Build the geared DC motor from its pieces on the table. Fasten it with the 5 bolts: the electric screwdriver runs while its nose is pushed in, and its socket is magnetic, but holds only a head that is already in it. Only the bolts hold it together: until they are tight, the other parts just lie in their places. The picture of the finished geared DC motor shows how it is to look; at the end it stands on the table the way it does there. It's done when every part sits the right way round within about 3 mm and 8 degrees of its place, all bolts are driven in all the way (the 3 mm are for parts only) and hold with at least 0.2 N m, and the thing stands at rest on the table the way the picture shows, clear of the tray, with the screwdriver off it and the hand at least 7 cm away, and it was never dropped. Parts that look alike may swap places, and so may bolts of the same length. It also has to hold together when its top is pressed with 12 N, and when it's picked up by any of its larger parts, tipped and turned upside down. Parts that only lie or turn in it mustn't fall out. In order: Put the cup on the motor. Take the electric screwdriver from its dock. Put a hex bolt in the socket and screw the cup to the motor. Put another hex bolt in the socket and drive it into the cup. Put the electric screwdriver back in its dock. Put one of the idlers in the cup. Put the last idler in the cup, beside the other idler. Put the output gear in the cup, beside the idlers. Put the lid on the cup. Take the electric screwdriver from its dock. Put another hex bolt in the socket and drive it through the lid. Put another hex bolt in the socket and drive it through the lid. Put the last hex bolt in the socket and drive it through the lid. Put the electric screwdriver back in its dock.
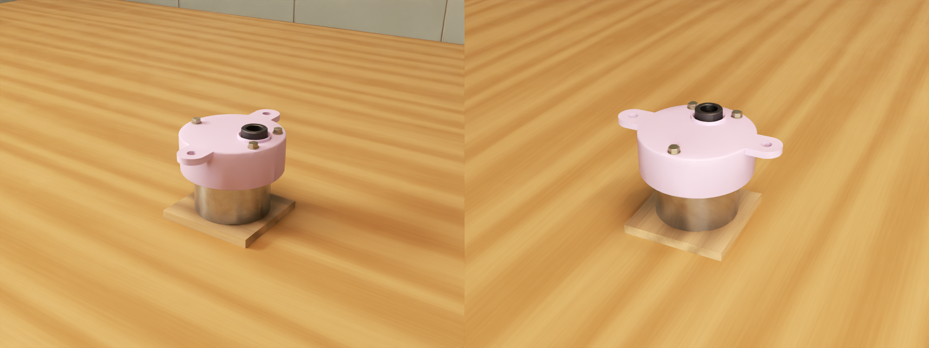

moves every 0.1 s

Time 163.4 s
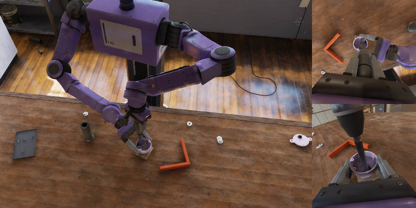C552 R487782410568536437433499426068e382745495 L480746415499600497424502565031e559683444

hold
hold
hold
hold
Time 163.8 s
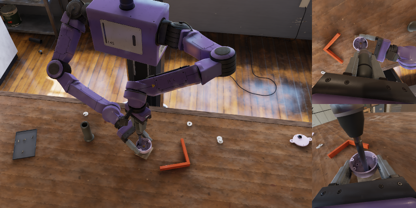C552 R487782410568536437433499426068e382745495 L480747415499600497424502565031e559683444

hold
hold
hold
hold
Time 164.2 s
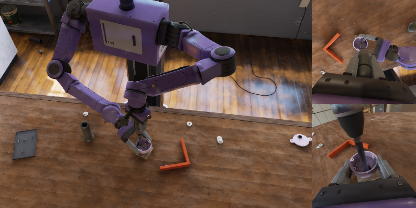C552 R487782410568536437433499426068e382745495 L480747415499600497424502564031e559683444

hold
hold
hold
hold
hold
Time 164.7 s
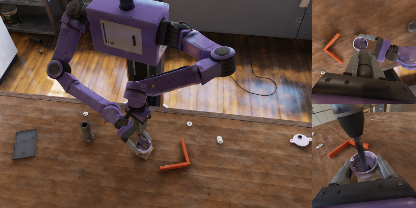C552 R487782410568536437433499426068e382745495 L480747415499600497424502565031e559683444

hold
hold
hold
hold
hold
hold
hold
hold
hold
R500500500
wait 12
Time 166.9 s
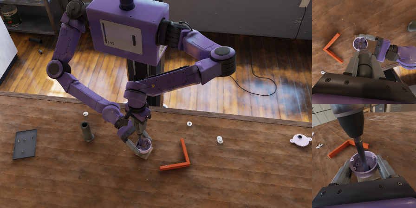C552 R487782410569536437433499426068e382745495 L480747415499600497424501565031e559683444

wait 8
L501508499
hold
hold
L501506499
